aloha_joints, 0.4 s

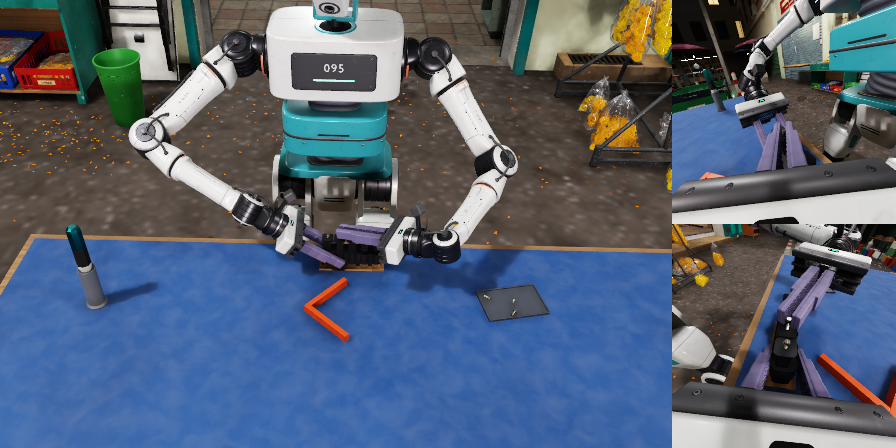R joints 56 43 -92 103 -69 28 -63, 374 25 27, -2 84 -55, 100 2 0, 41. L joints 37 36 -52 80 -50 81 -95, 374 34 106, -39 -90 -20, -92 40 0, 8. Torso joints 343. Base. Camera 1529 54 1082, -77 -2 -64, -4 100 1
[0.640, 0.625, -0.905, 1.391, -0.876, 1.409, -1.661, 0.06, 0.977, 0.759, -1.612, 1.804, -1.207, 0.481, -1.107, 0.32, 0.343, 0.000, 0.000, 0.000]

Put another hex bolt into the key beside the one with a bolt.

[0.646, 0.623, -0.907, 1.375, -0.880, 1.421, -1.664, 0.03, 0.976, 0.759, -1.611, 1.804, -1.206, 0.481, -1.108, 0.01, 0.342, 0.000, 0.000, 0.000]
